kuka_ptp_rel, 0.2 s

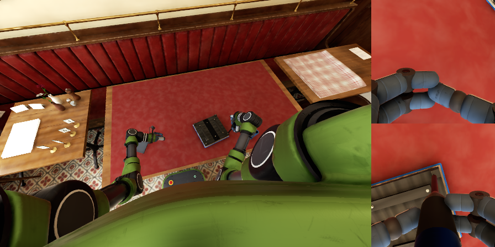R joints 42 -10 111 26 -72 136, 385 -435 926, -1 -1 -100, -100 0 1, 19, tips 0 -18 128, 12 19 130, -12 18 129. L joints 7 5 66 62 -99 26, 470 84 823, 27 -59 -76, -64 -70 31, 0, tips 0 4 129, 12 -3 130, -12 -4 131. Torso joints 752. Base. Camera 93 -14 1737, 43 -10 -90, -23 -97 0

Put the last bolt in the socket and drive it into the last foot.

R: PTP_REL {A1 -0.09, A2 0.01, A3 0.62, A4 -0.13, A5 -0.51, A6 0.37}
R: GRIP(4.0)
